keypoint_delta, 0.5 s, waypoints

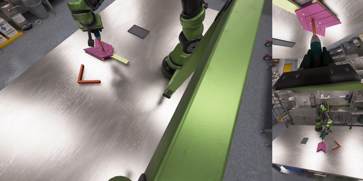R -218 348 514, -16 73 66, -97 0 -23, 35. Camera 1282, 0 92 40, 100 0 0

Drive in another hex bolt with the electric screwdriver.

R501504500467501490532501506
